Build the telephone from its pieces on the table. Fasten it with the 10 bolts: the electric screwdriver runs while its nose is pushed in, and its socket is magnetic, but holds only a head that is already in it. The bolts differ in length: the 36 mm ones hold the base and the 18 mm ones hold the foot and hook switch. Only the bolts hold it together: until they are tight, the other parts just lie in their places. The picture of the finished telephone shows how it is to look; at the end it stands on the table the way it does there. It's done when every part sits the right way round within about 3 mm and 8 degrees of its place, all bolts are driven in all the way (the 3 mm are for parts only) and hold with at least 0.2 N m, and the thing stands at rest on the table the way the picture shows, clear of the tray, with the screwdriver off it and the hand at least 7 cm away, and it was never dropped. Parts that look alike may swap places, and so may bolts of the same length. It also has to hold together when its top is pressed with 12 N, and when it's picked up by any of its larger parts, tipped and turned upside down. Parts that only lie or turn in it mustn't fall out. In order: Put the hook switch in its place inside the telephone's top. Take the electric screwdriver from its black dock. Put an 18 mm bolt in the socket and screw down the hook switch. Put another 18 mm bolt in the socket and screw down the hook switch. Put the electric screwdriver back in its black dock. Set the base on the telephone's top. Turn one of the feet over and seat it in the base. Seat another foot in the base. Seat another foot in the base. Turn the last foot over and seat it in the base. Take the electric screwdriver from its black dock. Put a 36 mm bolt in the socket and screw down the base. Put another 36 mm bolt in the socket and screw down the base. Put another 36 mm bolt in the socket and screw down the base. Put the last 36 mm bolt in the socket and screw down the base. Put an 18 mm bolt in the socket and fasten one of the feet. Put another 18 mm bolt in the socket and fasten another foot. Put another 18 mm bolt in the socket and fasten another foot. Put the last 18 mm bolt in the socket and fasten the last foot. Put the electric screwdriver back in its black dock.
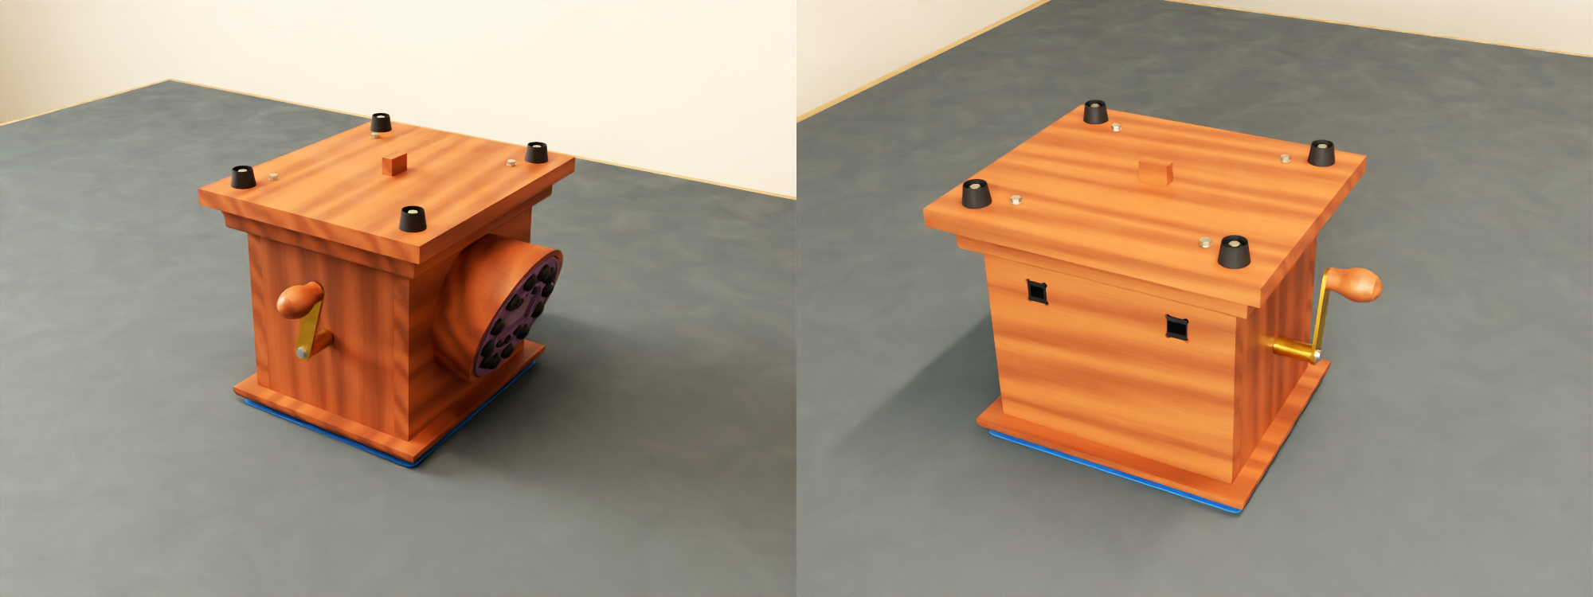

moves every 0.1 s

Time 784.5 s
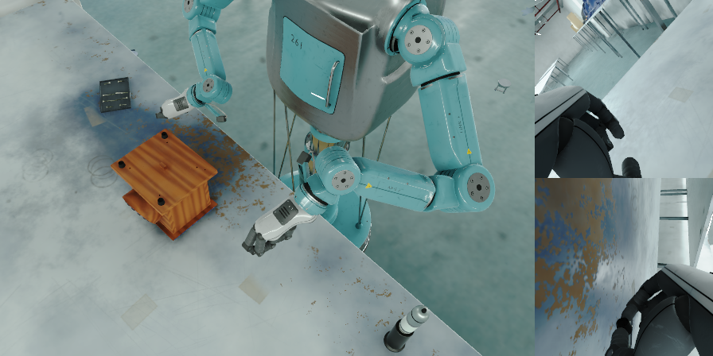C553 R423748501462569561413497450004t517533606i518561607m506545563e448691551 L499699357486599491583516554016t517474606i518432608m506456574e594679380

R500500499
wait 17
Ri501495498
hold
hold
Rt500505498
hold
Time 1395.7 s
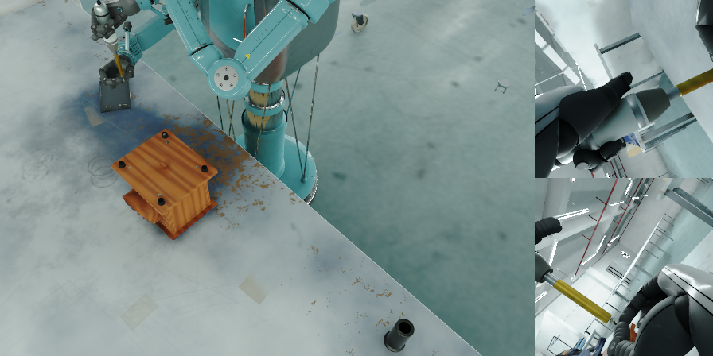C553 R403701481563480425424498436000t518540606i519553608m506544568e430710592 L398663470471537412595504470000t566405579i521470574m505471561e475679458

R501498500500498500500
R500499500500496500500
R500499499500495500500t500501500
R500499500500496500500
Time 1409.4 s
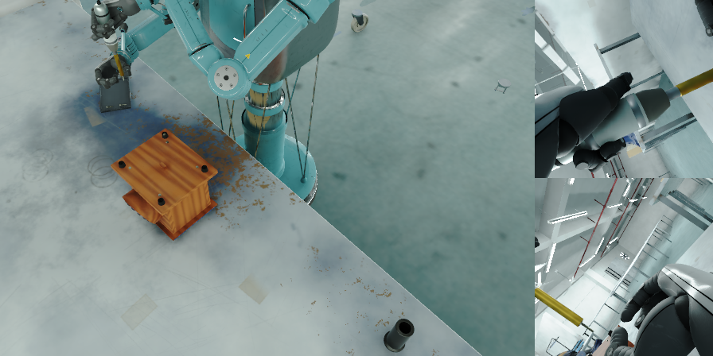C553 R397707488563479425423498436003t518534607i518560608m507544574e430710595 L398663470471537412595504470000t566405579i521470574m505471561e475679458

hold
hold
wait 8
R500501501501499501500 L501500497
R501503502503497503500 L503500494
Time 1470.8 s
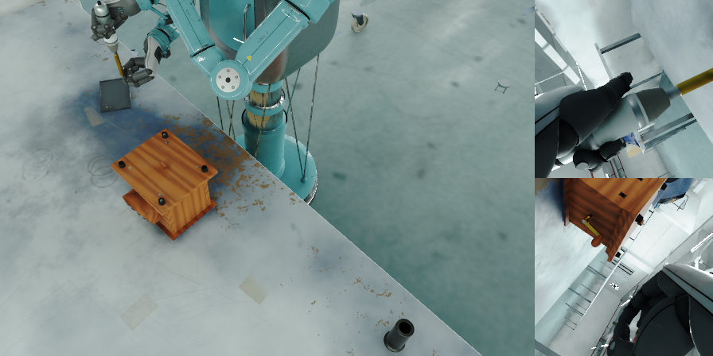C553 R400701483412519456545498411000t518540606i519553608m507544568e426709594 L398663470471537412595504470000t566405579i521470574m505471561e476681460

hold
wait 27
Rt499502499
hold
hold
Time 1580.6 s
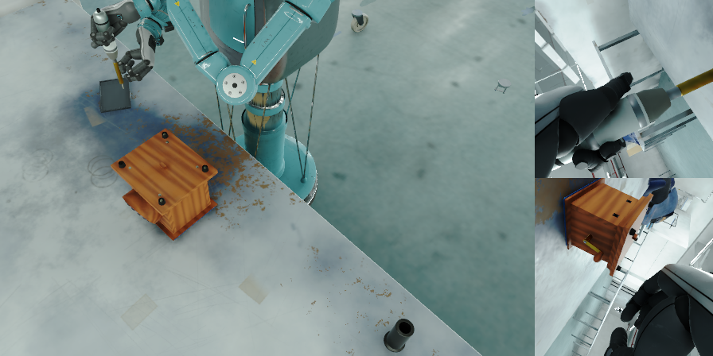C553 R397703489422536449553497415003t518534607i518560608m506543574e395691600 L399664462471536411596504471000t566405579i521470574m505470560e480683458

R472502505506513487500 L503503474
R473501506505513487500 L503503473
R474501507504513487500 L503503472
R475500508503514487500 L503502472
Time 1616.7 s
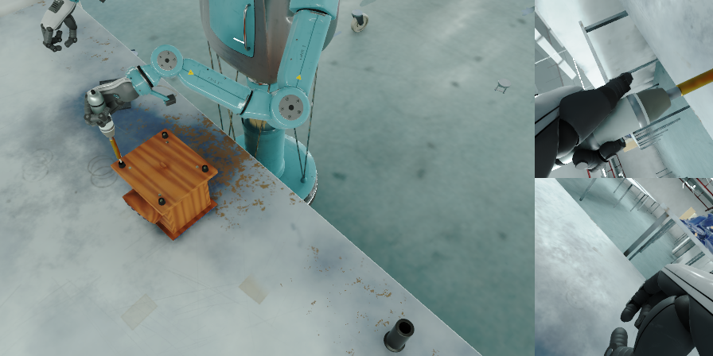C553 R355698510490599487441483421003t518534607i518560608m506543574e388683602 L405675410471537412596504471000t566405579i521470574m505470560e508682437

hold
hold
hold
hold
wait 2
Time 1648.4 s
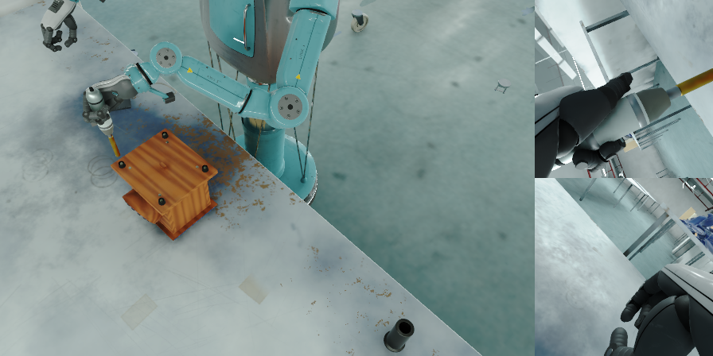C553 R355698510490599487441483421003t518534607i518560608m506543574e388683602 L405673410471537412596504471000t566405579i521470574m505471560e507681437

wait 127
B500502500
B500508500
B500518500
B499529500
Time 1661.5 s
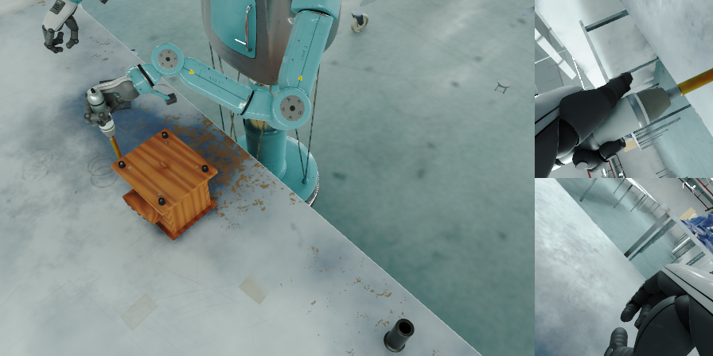C553 R357699508490599487441483421003t518534607i518560608m506543574e390683599 L407673407472537412596504471000t566405579i521470574m505471560e510681434

B499539500
B499547500
B499554500
B499560501
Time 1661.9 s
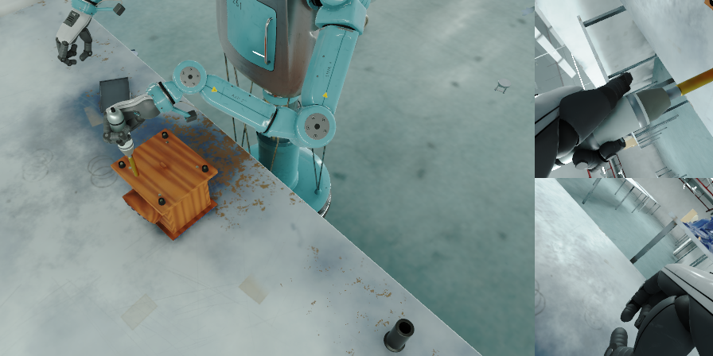C553 R371699494490599487441483421003t518534607i518560608m506543574e404683585 L421673393472537412596504471000t566405579i521470574m505471560e524681420

B499564501
B499566500
B499566500
B499564500
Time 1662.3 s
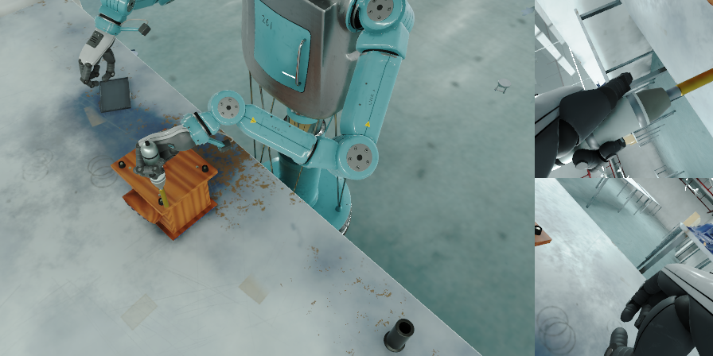C553 R391698472490599487441483421003t518534607i518560608m506543574e424683564 L442673371472537412596504471000t566405579i521470574m505471560e544681399

B499561500
B499556500
B499549501
B499541501
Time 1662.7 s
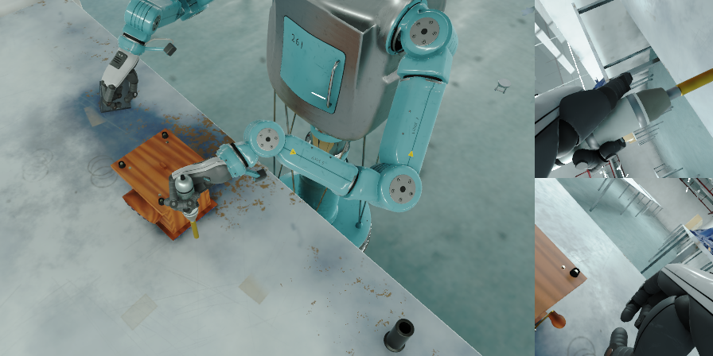C553 R407698456490599487441483421003t518534607i518560608m506543574e441683546 L458673355472537412596504471000t566405579i521470574m505471560e561681381

B499532500
B499522500
B500512500
hold
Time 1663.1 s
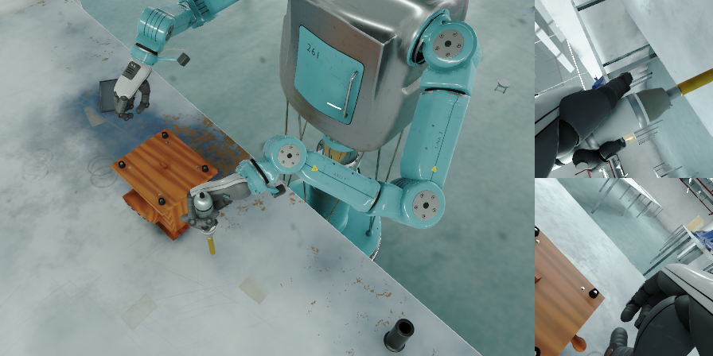C553 R416698446490599487441483421003t518534607i518560608m506543574e448683538 L467673346472537412596504471000t566405579i521470574m505471560e569681373

hold
hold
hold
hold
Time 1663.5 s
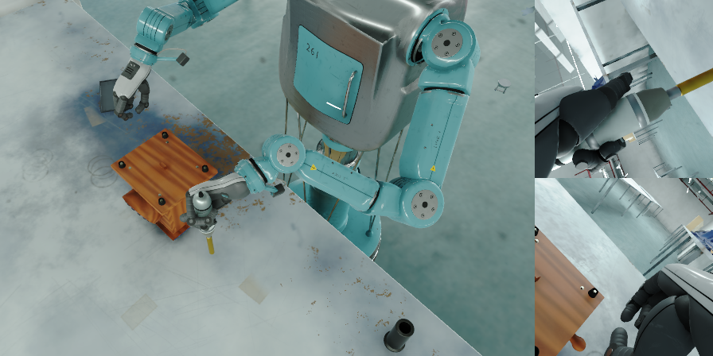C553 R416698447490599487441483421003t518534607i518560608m506543574e448683538 L467673346472537412596504471000t566405579i521470574m505471560e569681374

hold
hold
hold
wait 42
L502500500
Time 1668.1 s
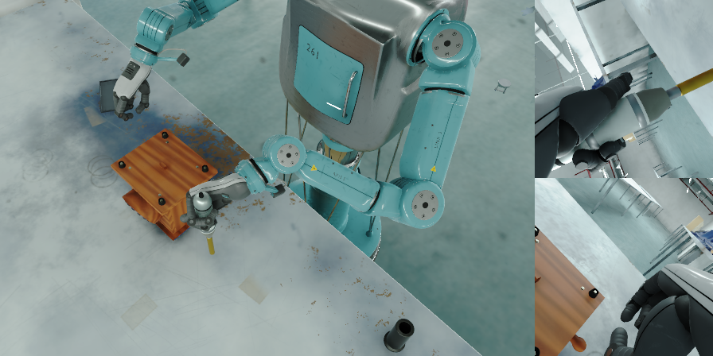C553 R416698447490599487441483421003t518534607i518560608m506543574e448683538 L467673346472537412596504471000t566405579i521470574m505471560e569681373

L508501498
L517502495
L530505491
L540507488
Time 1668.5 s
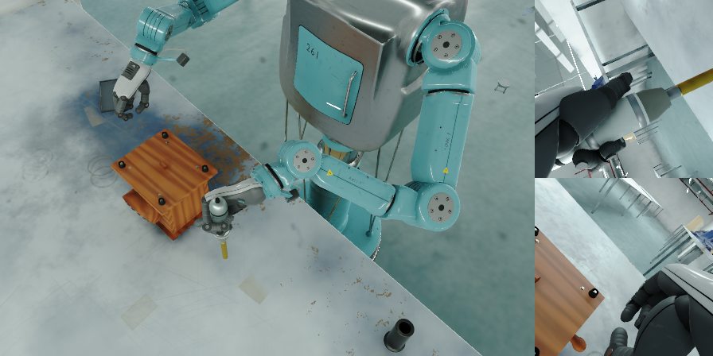C553 R416698447490599487441483421003t518534607i518560608m506543574e448683538 L476675343472537412596504471000t566405579i521470574m505471560e576682372

L547509485
L549508485
L549509485
L549509485
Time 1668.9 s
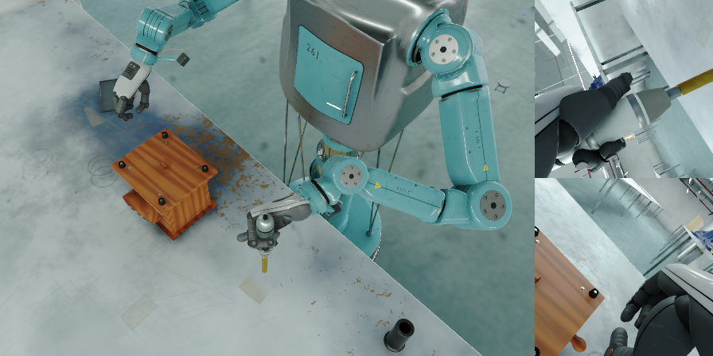C553 R416698447490599487441483421003t518534607i518560608m506543574e448683538 L494678338471537412596504471000t566405579i521470574m505471560e599679370

L549508485
L549508485
L549508484
L546508484
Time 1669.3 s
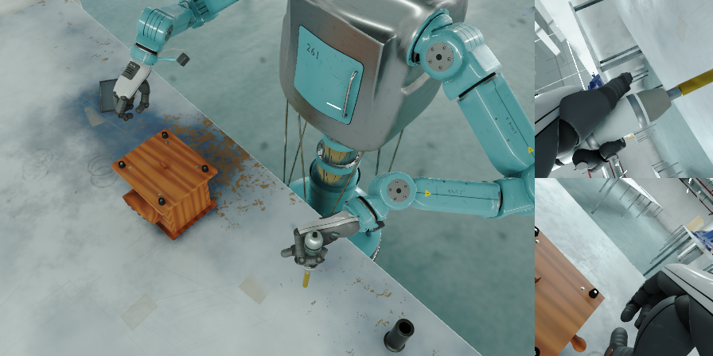C553 R416698447490599487441483421003t518534607i518560608m506543574e448683538 L517682332471537412596504471000t566405579i521470574m505470560e622667373

L536506489e534461505
L526504493
L521503494
L520504494
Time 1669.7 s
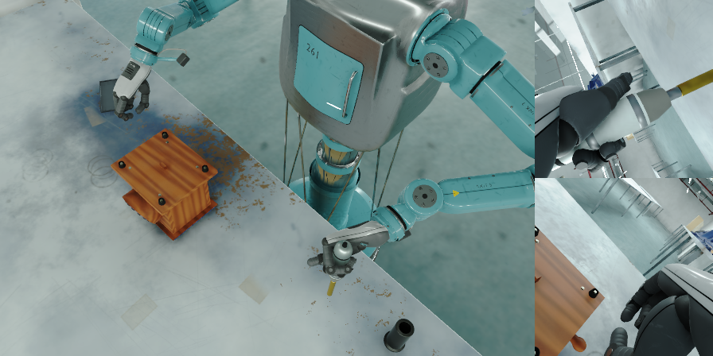C553 R416698447490599487441483421003t518534607i518560608m506543574e448683538 L528684329471537412595504471000t566405579i521470574m505470560e634654375

L521504494
L525504493e518502517
L529505492
L533505490
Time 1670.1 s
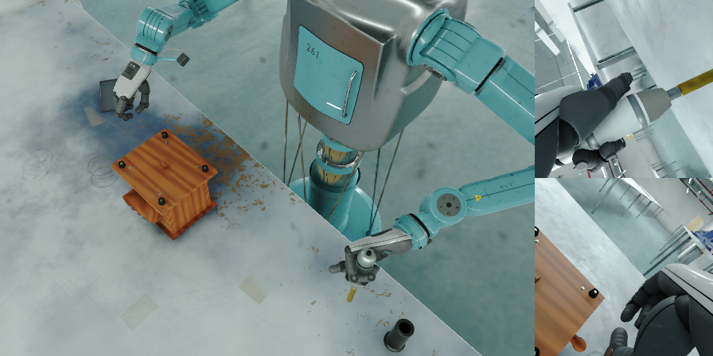C553 R416698447490599487441483421003t518534607i518560608m506543574e448683538 L539686326471537412595504470000t566405579i521470574m505470560e641653382

L539506488
L546508485
L549509485
L547509485
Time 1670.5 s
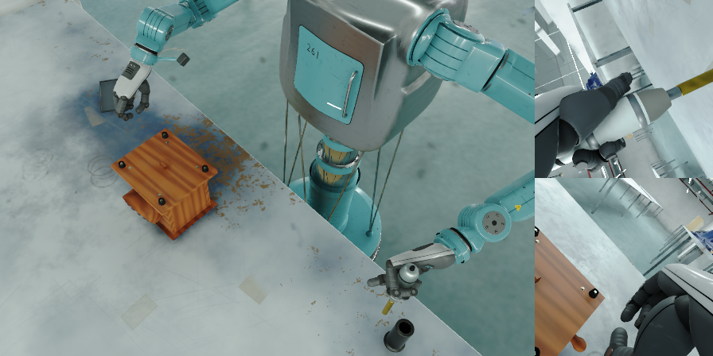C553 R416698447490599487441483421003t518534607i518560608m506543574e448683538 L558690321471537412595504470000t566405579i521470573m505470560e650651393

L538512488
L528515491
L515513495
L505510498
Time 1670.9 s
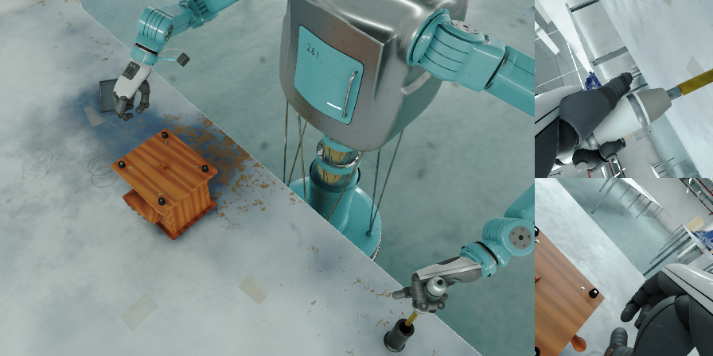C553 R416698447490599487441483421003t518534607i518560608m506543574e448683538 L568695317471537412596504471000t566405579i521470573m505470560e653650398

L500506500
hold
hold
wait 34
L500501500
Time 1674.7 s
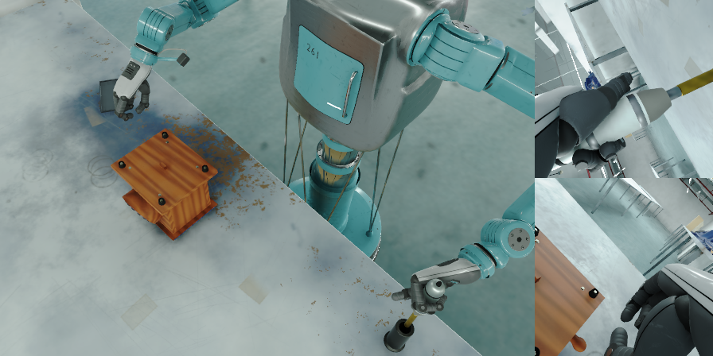C553 R416698447490599487441483421003t518534607i518560608m506543574e448683538 L568696317471537412596504471000t566405579i521470573m505470560e653652398

L500504500
L501508500
L501512499
L500518499
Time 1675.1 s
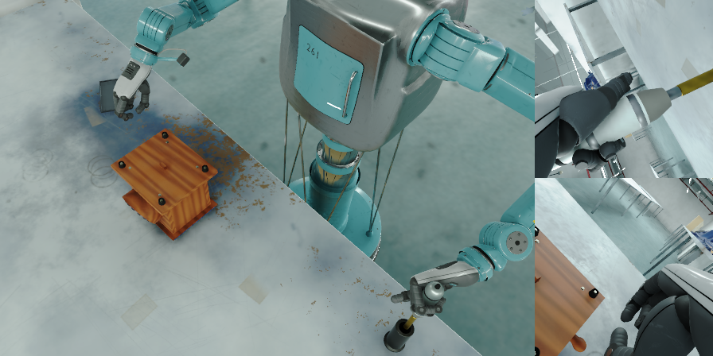C553 R416698447490599487441483421003t518534607i518560608m506543574e448683538 L568700317472537412596504471000t566405579i521470573m505470560e652654398

L500522500
L500524500
L500524500
L499522501
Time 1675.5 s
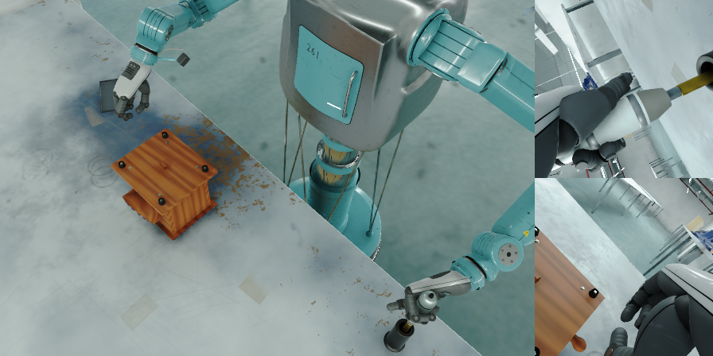C553 R416698447490599487441483421003t518534607i518560608m506543574e448683538 L568710317472537411596504471000t566405579i521470573m505470560e650662398

L500519501
L500515501
L500512500
L500508500
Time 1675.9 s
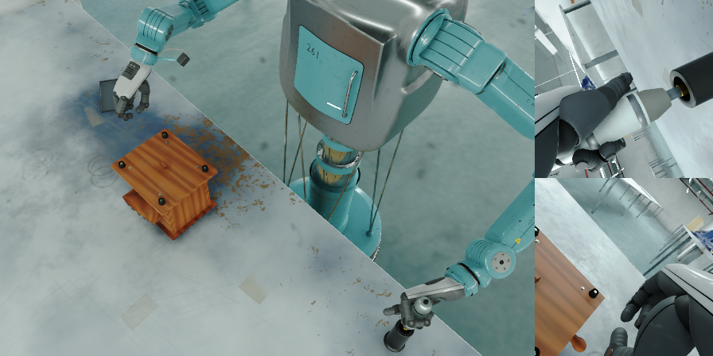C553 R416698447490599487441483421003t518534607i518560608m506543574e448683538 L568716317472537411596504471000t566405579i521470573m505470560e648667399

L500505500
hold
L500500501
hold
hold
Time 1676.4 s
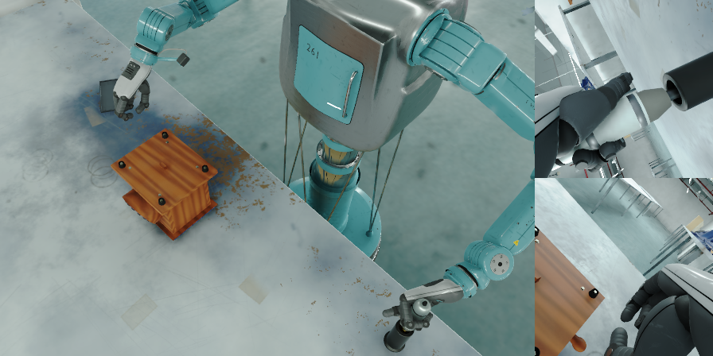C553 R416698447490599487441483421003t518534607i518560608m506543574e448683538 L568718317472537412596504471000t566405579i521470573m505470560e648668399

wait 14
L500500500
L500501500
L500502500
L500502500
L500502500
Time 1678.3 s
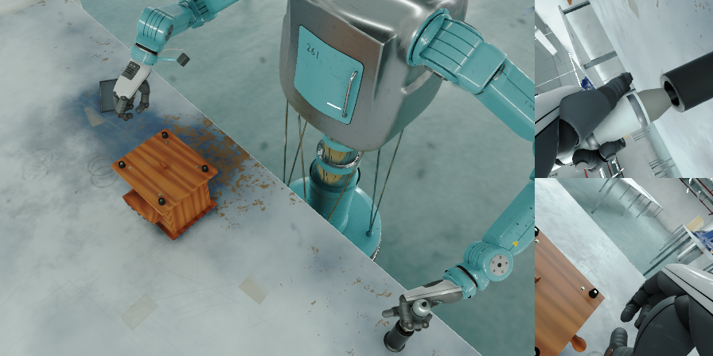C553 R416698447490599487441483421003t518534607i518560608m506543574e448683538 L568719317471537412596504471000t566405579i521470573m505470560e647668399

L500502501
L500502501
L500501500
L500501500
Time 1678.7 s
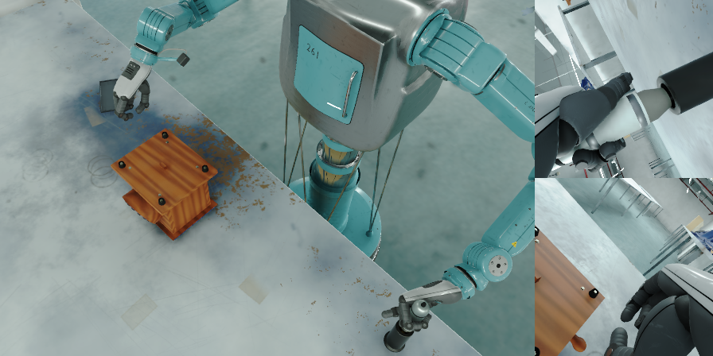C553 R416698447490599487441483421003t518534607i518560608m506543574e448683538 L568720317472537412596504471000t566405579i521470573m505470560e647669399

L500502500
hold
L500501500
L499502501
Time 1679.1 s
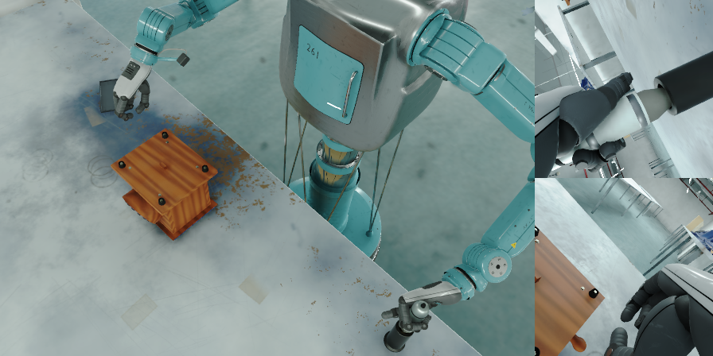C553 R416698447490599487441483421003t518534607i518560608m506543574e448683538 L568720317472537412596504471000t566405579i521470573m505470560e647669399

L499502501
L500502500
L500502500
L500503500
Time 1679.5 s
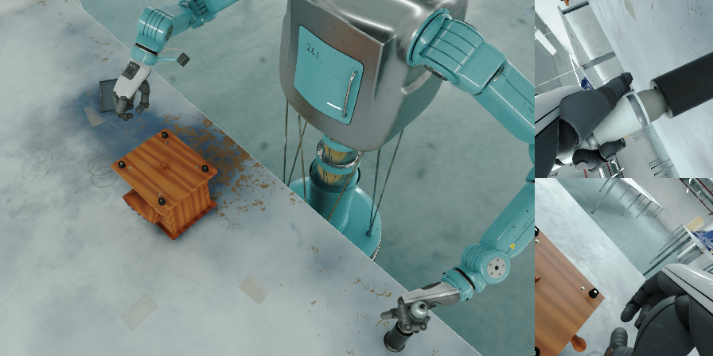C553 R416698447490599487441483421003t518534607i518560608m506543574e448683538 L568722317472537412596504471000t566405579i521470573m505470560e646670399

L500503500
L500502500
L501502501
hold
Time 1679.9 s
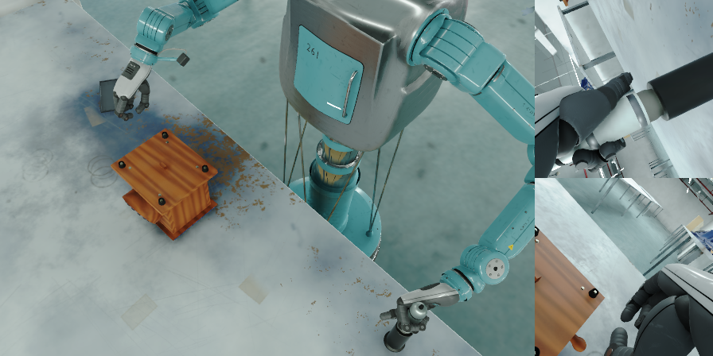C553 R416698447490599487441483421003t518534607i518560608m506543574e448683538 L568723317471537412596504471000t566405579i521470573m505470560e646671399

L500499500
hold
hold
hold
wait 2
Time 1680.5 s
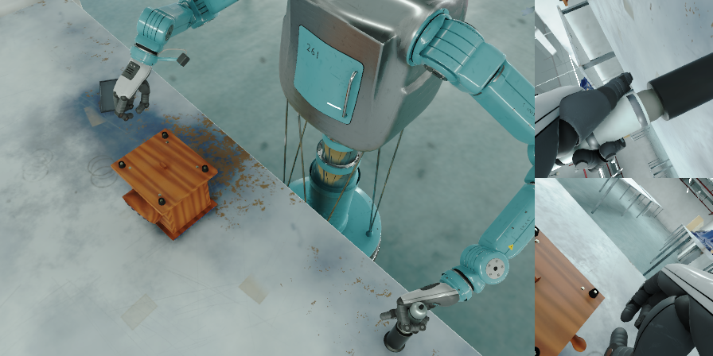C553 R416698447490599487441483421003t518534607i518560608m506543574e448683538 L568722317472537412596504471000t566405579i521470573m505470560e646671399

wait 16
L501500500i501500494m501495494
Li501494497m500493502
Li501484501m500484514
Li501481502m500479518
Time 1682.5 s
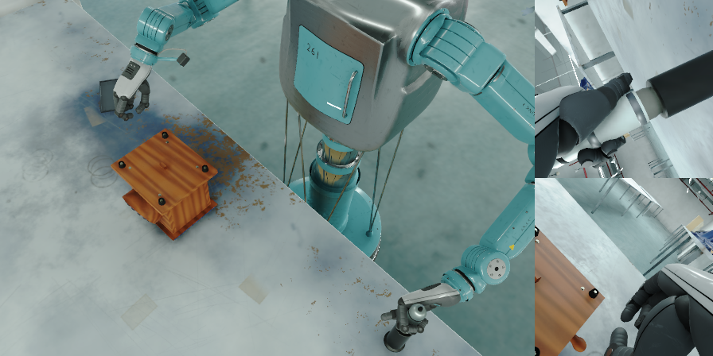C553 R416698447490599487441483421003t518534607i518560608m506543574e448683538 L568722317472537411596504471000t566404579i521466576m504467566e646671399

Li501484500m501480515
Li502487496m501483508
Li501486497m500480509
L498503502t500502502i501487496m500481506
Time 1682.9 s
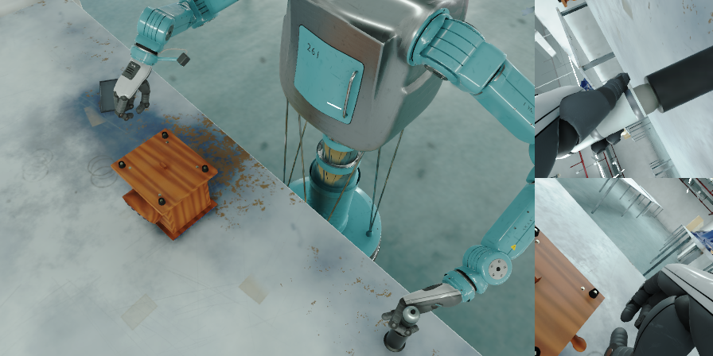C553 R416698447490599487441483421003t518534607i518560608m506543574e448683538 L568722317471536411595503470000t563402578i522449587m505446586e646670399

L499503503t501502503i501483497m500479510
L501503503t502503503i501485495m500485507
L504503502t503504504i501484498m500484508
L506504502t501504505i502486498m499490506
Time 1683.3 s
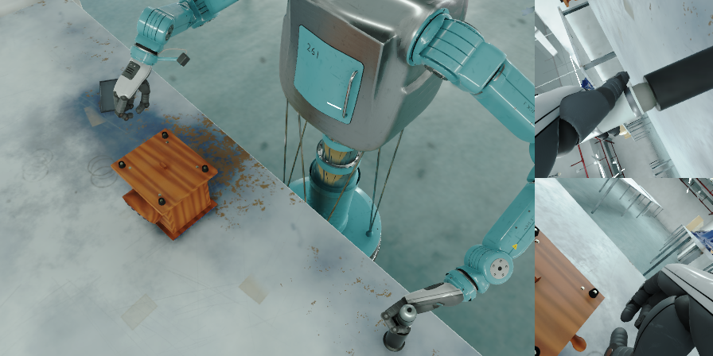C553 R416698447490599487441483421003t518534607i518560608m506543574e448683538 L569722317471536411595504471000t564402577i522438592m505428595e647670400

L506504502t501505505i502484499m499486511
L507503502t501505506i502487499m499488510
L507503502500500499500t500505506i502483502m499486510
L507503502t501505506i502487502m499489507
